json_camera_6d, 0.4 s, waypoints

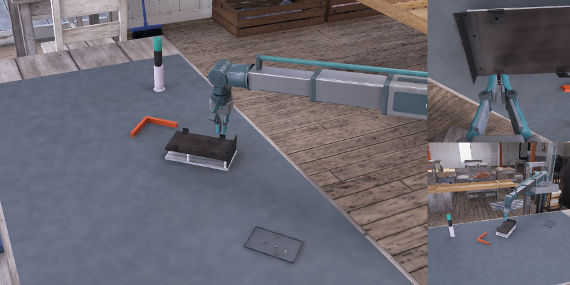R 27 -48 1940, 1 76 65, -96 -18 22, 5. Base. Camera 1097, 2 -84 -54
{"arm": {"position": [0.027, -0.048, 1.940], "rotation": [-0.283, 0.627, -0.726, -0.959, -0.178, 0.220], "gripper": 0.005}, "base": [0.000, 0.000, 0.000]}

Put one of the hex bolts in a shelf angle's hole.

{"arm": {"position": [0.026, -0.030, 1.947], "rotation": [-0.282, 0.638, -0.717, -0.959, -0.174, 0.223], "gripper": 0.003}, "base": [0.000, 0.000, 0.000]}
